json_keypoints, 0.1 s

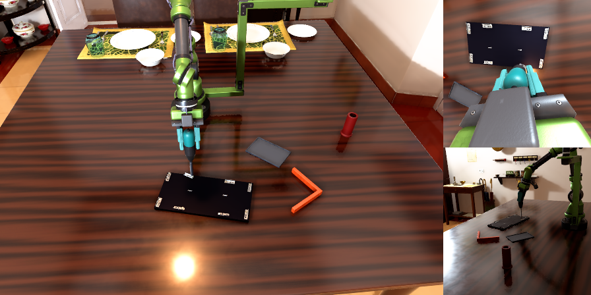R 389 1 174, 34 0 -94, 0 -100 0, 40. Camera 1111 41 865, -71 6 -70, 9 100 0
{"arm": {"points": [349.1, 0.5, 286.9, 389.3, 30.4, 173.8, 389.3, -29.2, 173.8]}}

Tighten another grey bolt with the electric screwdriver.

{"arm": {"points": [351.3, -2.8, 296.8, 391.6, 22.3, 183.8, 391.6, -27.7, 183.8]}}
